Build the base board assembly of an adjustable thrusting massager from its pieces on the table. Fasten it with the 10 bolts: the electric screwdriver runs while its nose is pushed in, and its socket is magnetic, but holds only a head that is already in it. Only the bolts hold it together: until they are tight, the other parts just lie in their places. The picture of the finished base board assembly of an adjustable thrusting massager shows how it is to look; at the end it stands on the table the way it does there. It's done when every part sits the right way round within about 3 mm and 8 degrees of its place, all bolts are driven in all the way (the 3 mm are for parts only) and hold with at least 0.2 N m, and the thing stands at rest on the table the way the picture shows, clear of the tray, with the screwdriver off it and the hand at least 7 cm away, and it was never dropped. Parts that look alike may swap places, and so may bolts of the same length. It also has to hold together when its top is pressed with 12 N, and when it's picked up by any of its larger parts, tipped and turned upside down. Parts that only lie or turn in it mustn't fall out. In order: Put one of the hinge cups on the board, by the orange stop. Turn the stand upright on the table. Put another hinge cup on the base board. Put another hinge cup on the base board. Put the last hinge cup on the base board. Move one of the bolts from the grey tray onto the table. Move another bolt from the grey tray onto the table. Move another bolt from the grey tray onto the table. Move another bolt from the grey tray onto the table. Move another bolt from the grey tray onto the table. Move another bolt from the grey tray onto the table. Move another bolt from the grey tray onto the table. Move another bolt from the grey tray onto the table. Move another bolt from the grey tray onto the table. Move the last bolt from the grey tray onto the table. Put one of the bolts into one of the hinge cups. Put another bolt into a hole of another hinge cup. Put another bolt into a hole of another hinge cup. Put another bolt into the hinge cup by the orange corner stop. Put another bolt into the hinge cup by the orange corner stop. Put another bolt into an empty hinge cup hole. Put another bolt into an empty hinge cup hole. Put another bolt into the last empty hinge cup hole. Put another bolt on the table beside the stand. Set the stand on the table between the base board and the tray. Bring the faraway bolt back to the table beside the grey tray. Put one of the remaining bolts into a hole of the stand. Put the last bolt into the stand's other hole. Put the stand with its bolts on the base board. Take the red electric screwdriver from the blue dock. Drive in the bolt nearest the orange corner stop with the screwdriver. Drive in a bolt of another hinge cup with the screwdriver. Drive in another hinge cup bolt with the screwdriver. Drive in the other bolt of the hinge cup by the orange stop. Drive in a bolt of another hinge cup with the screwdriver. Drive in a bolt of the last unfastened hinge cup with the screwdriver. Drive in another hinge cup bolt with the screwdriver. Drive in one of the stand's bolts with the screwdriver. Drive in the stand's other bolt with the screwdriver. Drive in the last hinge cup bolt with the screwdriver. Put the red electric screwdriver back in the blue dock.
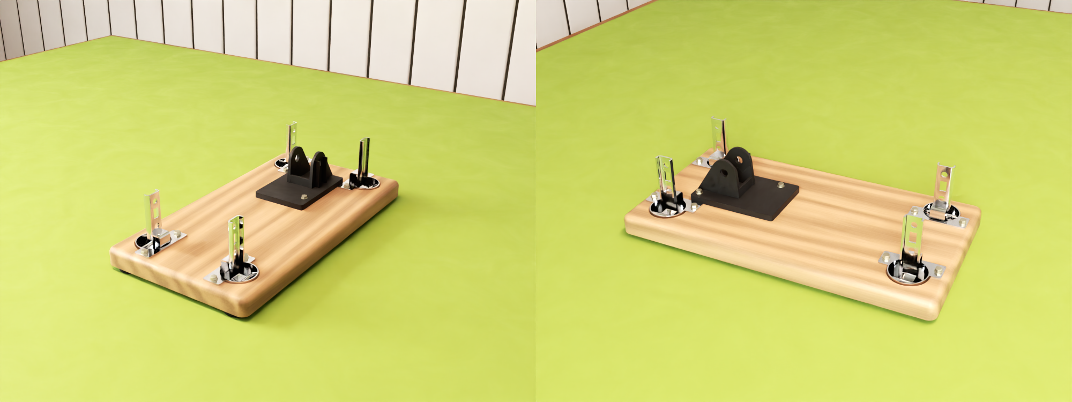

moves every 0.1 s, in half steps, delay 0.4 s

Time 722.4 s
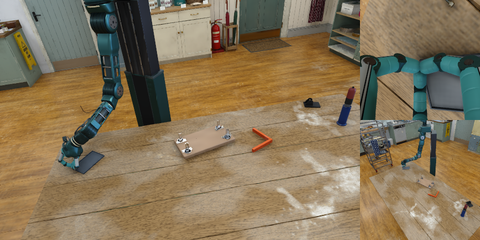C534 R341711481467594491591535523000t500491637i507504636m493504636e400640548

R498504501508500472500
R500504500506500471500
R500502500506500477500
R500498500
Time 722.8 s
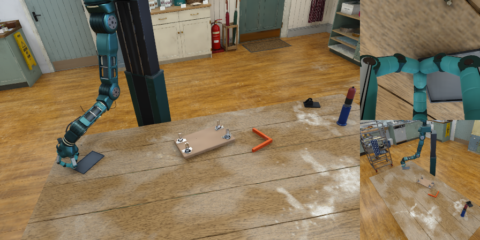C534 R341711481487599496596514525000t500491636i507504636m493504636e396639544

R502494501
R502490501
R499488498
R499490496
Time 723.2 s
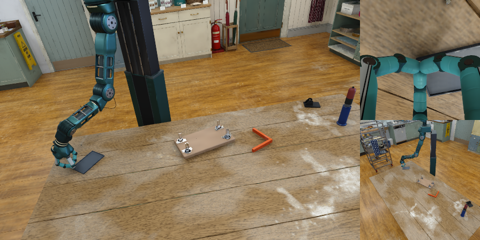C534 R342711481505600501597494525000t500491636i507504636m492504636e390636539

R497492490
R493494483
R493498483
hold
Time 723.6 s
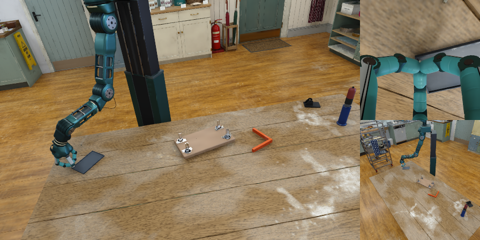C534 R342709481506600502597493525000t500491636i507504636m493504636e390637539

hold
hold
hold
hold
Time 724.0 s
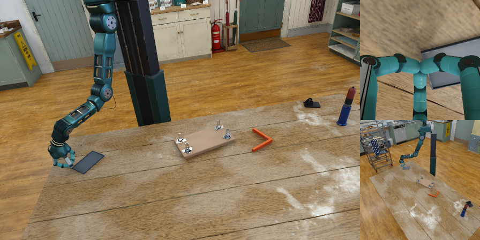C534 R341708478507600502597493525000t500491636i507504636m492504636e389635537

R500500500
hold
hold
Ri496498497
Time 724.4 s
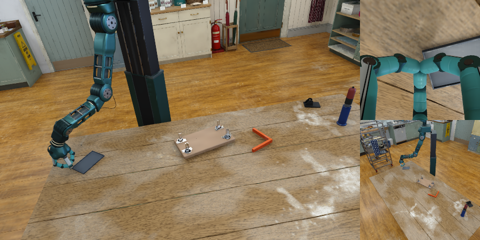C534 R341708478506600502597493525000t500491636i507504636m493504636e389635536

R500496500i497498498m503498498
R502492499t500502499
R513492500499494498500i498499498
R528492502498488499500m502499498
R549492504496482499500
R567492507496474499500
R575492506496470499500m502499499
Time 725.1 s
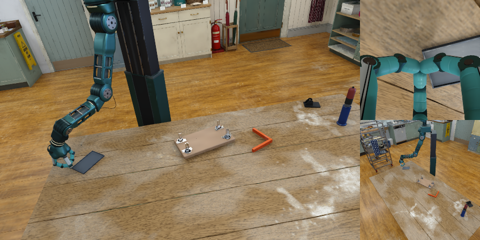C534 R341707478507600502597493525000t500491636i507504636m492504636e389635537

R575494506496470499500i498499499
R578494508495470497500
R578492510495470497500
R578492510495470497500
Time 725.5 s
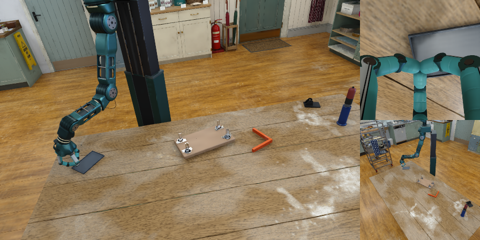C534 R351705479507600500592493538000t500492637i507504636m492504636e395639543

R580492509495470497500
R580492507495470497500
R579494505496470499500
R577494506496468499500
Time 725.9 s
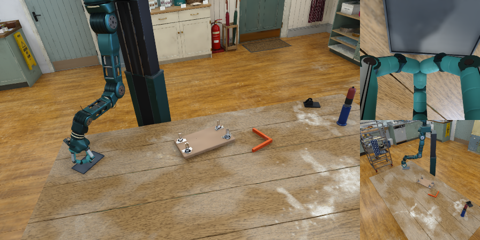C534 R368704481507600498581495558000t500492637i507504636m492504636e402641553

R578492510493468498500
R579492512493470498500
R582494509495470497500
R581494505495470497500
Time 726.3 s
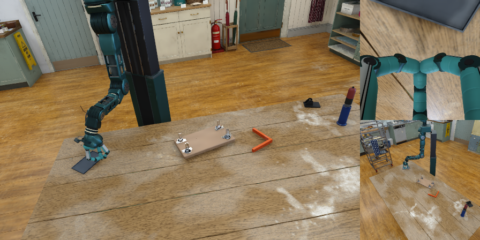C534 R386702482508600497566497575000t500492637i507504636m492504636e406642562

R580494503496470499500
R579492505494470500500
R580492507494470500500
R578492508494470500500
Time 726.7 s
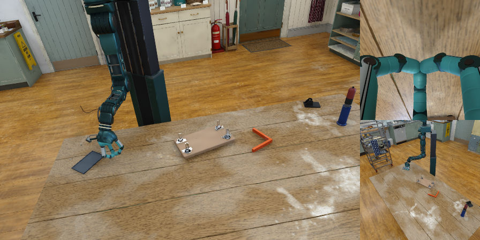C534 R403700484510599495546500589000t500492637i507504636m492504636e407642569

R578492508493470498500
R578492510496470499500
R578492508494470500500
R580492507494470500500
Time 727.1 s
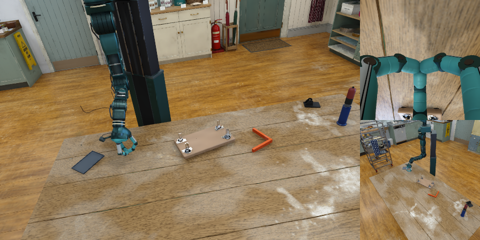C534 R421699485510599493524505597000t500492637i507504636m492504636e406642571

R580492509494470500500
R580494509494470500500
R578496508494470500500
R577494506494470502500
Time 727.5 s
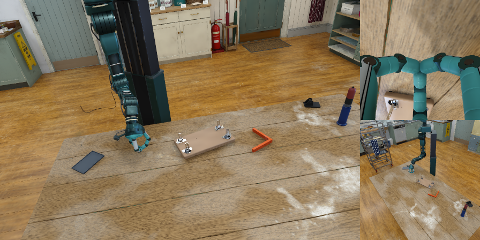C534 R438697487511599490502510600000t500492637i507504636m492504636e405642571

R576494504494470502500
R578492503494470502500
R579490505494470502500
R577492506494472502500
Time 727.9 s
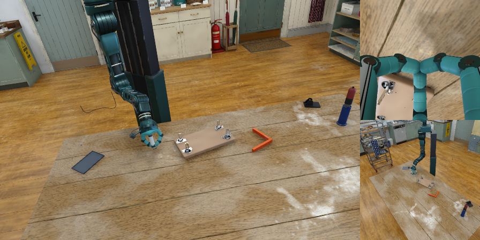C534 R455696489513598488479515597000t500492637i507504636m492504636e406642567

R569494508494474500500m502500499
R557496508496478499500
R541498504498484501500
R526508503498490501500
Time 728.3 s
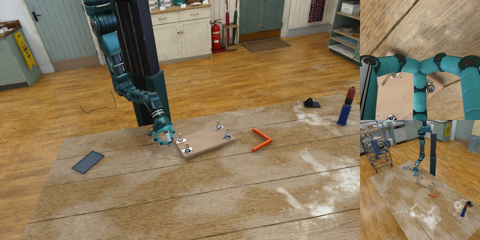C534 R473694490513598486457518589000t500492637i507504636m492504636e412642561

R513522500m502500499
R502534501m502500499
R498540501m502500499
R498536501m502500499
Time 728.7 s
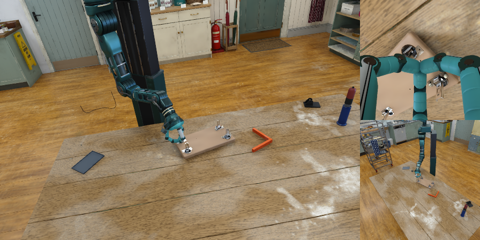C534 R485693491514598485443520580000t500492636i507504636m492504636e417641557

R498524501m502500499
Rm502500499
R500502500m502500499
R500500500m502500499
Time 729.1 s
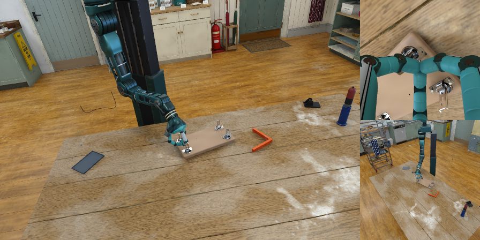C534 R487700491514598485442521579000t500492636i507504636m492504636e418641556

Rm502500499
Rm502500499
Rm502500499
Rm502500499
Rm502500499
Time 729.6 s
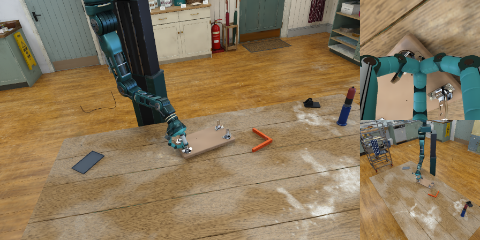C534 R487703491515598485442521579000t500492636i507504636m492504636e418641556

Rm502500499
Rm502500499
Rm502500499
Rm502500499
Rm502500499
Rm502500499
Rm502500499
Rm502500499
Rm502500499
Rt500501499
R499502498
R501506496
R500508494
R500506494
R501504498
R500504500
R501504502
hold
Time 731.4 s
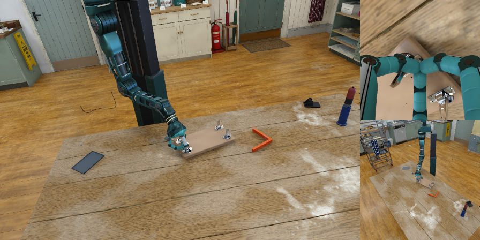C534 R487704490515598485442521579000t500492636i507504636m492504636e419641556

R501502502
hold
R500502500
R500502500
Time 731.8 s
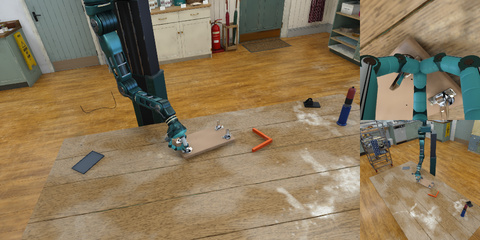C534 R487705490515598485442521579000t500492636i507504636m492504636e419641555

R500502500m502499499
R500502500
hold
Rt500502499
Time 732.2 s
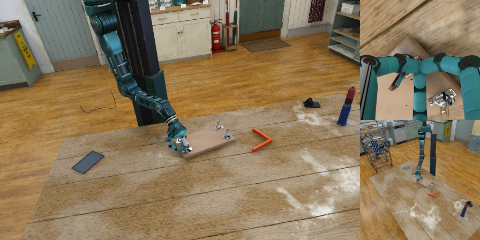C534 R487705490515598485442521579000t500491636i507504636m492504636e419641555

hold
hold
hold
hold
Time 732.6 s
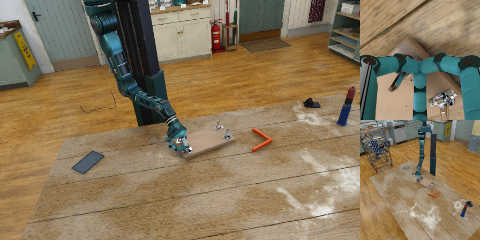C534 R487706490515598485442521579000t500491636i507504636m493504636e419641555

R500500500502500501500
R502500499508500506500
R503500497512500511500
R501500498513498515500
R501500498512500513500
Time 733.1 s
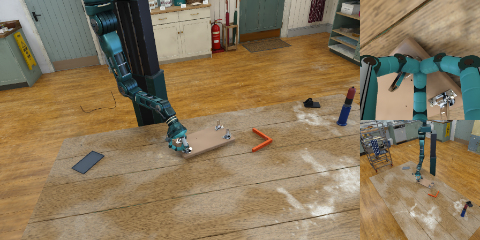C534 R487706490515598485442521579000t500492637i507504636m492504636e419641555

R503500497512500513500
R501500498512500511500
hold
R500500500
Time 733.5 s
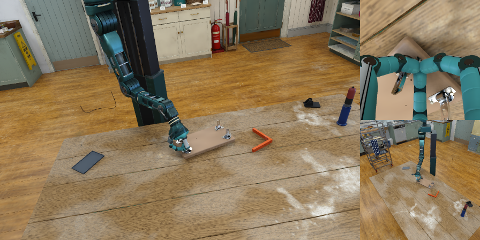C534 R487706490506600494440509580000t500492637i507504636m492504636e423640552

R500502500
hold
R500504500
R500504500
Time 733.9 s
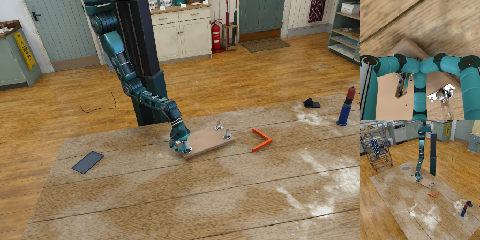C534 R488706490500600500440500580000t500492637i507504636m492504636e428638548

R500504500
R500504500t500501499i499499499m501499499
Rt500501500i499500500m501500500
Rt500498500i501501500m499501500
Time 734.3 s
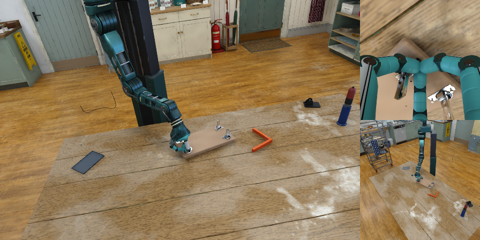C534 R488707490500600500440500580000t500492637i507504636m492504636e428638547

Rt500497500i502501500m498501500
Ri503502500m497502500
Rt500498500m498501500
R500498500t500497500i503502500m497502500
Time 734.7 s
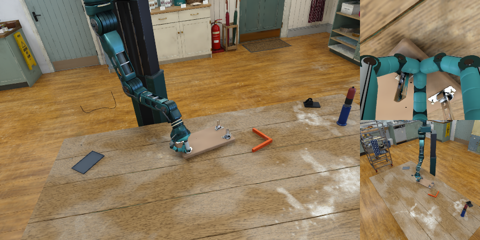C534 R488707490500600500440501580000t500492637i507504637m492504636e428638547

hold
R500498500498500499500t500496500i503502500m497502500
R498496501492500494500
R499494502488500487500
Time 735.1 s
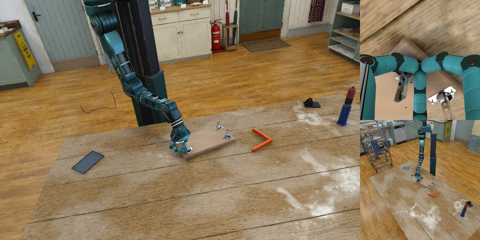C534 R488707490500600500440500580007t500488637i510506637m490506636e428638547

R499494502485500484500
R499494502488500489500
R498492501499500498500
R502490499508500506500
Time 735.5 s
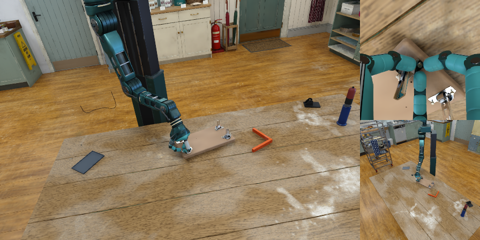C534 R488707490504600496440505580014t500484637i513507637m487508636e426639549

R503490497509500510500
R501490498510500512500
R500488500512500511500
R500488500509500508500
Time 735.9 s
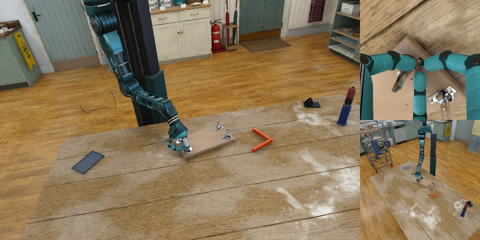C534 R487705490509599491441512580015t500484637i513508637m487508636e422640553

hold
hold
hold
hold
